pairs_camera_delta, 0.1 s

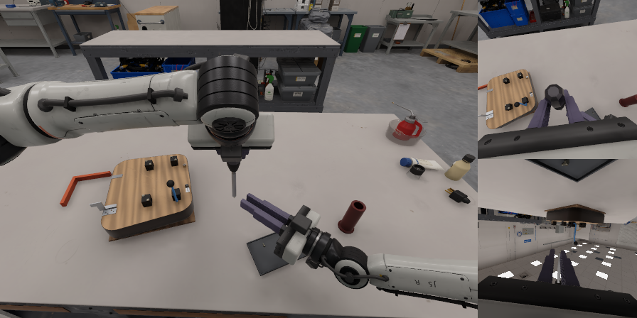R 24 111 545, -78 -41 47, -62 45 -64, 15. L -12 -14 474, 0 20 98, 100 -1 1, 31. Base. Camera 601, 0 -76 -66

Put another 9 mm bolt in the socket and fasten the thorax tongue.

R: position x=+12 y=-18 z=+10 rotation rx=-10.5 ry=-1.8 rz=+9.7 | L: position x=-31 y=-5 z=+22 rotation rx=-0.5 ry=-2.6 rz=-2.3 grip=-10 | base forward=+0 left=+0 turn_left=+0.0
